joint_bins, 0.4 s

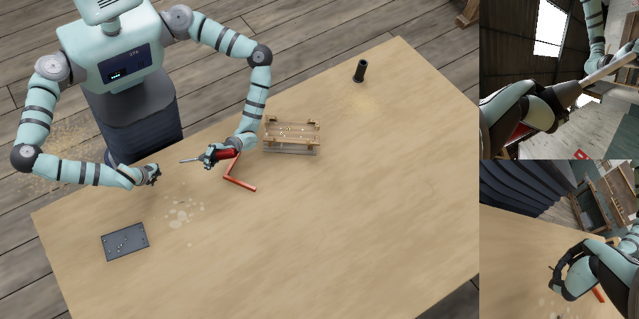R joints 84 57 -89 102 -71 53 82, 440 -84 60, 14 11 -98, -54 84 2, 0, tips 15 34 90, 16 44 91, 6 38 53. L joints 79 55 -104 87 41 80 -32, 544 74 172, 54 -82 -18, 26 37 -89, 0, tips 12 -34 102, 17 -39 103, 5 -35 101. Torso joints 203. Base. Camera 1260 -231 1492, -44 27 -86, 51 86 0

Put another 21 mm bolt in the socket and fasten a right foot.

141 102 130 125 123 148 99 0 128 128 128 128 128 128 128 128 128 128 128 128 128 128 128 128 0 128 128 128 128 128 128 128 128 128 128 128 128 128
